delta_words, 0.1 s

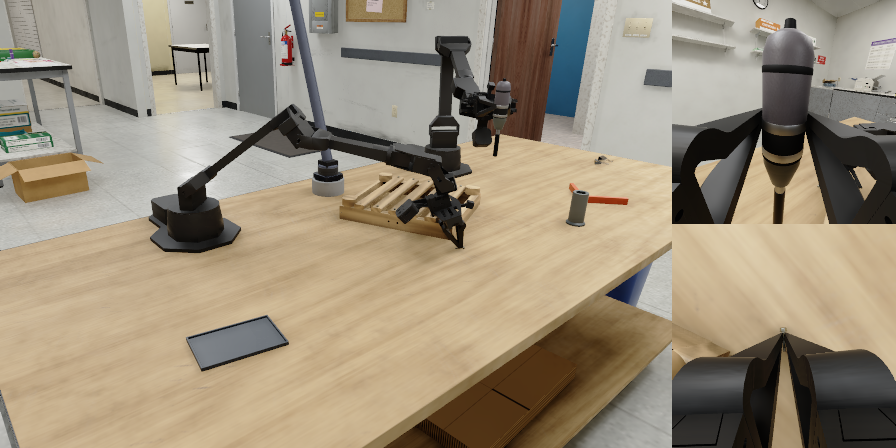R 287 499 1111, 34 94 0, 2 -1 -100, 2. L 414 214 1310, 9 -12 -99, -100 0 -9, 35. Camera 512, 0 37 93, 100 0 0

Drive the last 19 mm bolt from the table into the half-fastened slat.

R right 0 tipaway 0 close 2 L right 0 close 10
